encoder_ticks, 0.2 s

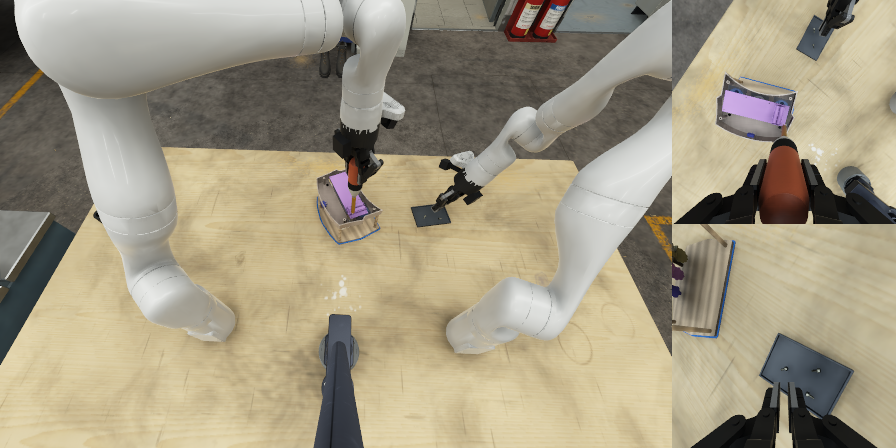R joints -19 35 -9 116 -26 40 68, 427 -296 75, -5 38 -92, 56 -75 -34, 8. L joints 42 21 -12 80 4 79 -3, 350 -23 309, 0 0 -100, -77 -63 0, 36. Camera -93 3 810, 51 2 -86, 5 -100 0
1830,2445,1943,3369,1754,2501,2817,8,2530,2290,1914,2963,2096,2943,2008,36

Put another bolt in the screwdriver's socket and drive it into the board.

1890,2436,1989,3363,1756,2513,2697,9,2530,2289,1914,2962,2096,2944,2009,20
